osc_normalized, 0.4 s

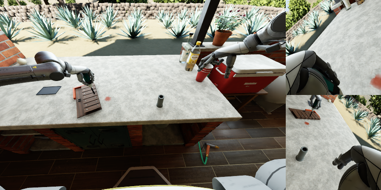R 539 -379 281, 0 0 -100, 64 77 0, 104, tips 9 -10 133, 26 112 135, 7 112 136, -11 43 71. L 662 338 144, 7 0 -100, -84 54 -6, 22, tips 16 -32 133, 25 -65 135, 6 -75 136, -12 -65 131. Base. Camera 134 -4 551, 69 -3 -72, -4 -100 0

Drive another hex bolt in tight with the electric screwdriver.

[0.000, 0.000, 0.000, 0.000, 0.000, 0.000, -0.99, 0.000, 0.000, 0.000, 0.000, 0.000, 0.000, 0.000, 0.000, 0.000, 0.000, 0.000, 0.000, 0.001, 0.000, -0.010, 0.000, 0.000, 0.000, 0.87, 0.000, 0.000, 0.000, 0.000, 0.000, 0.000, 0.000, 0.000, 0.000, 0.000, 0.000, 0.000, 0.000, 0.000, 0.000]
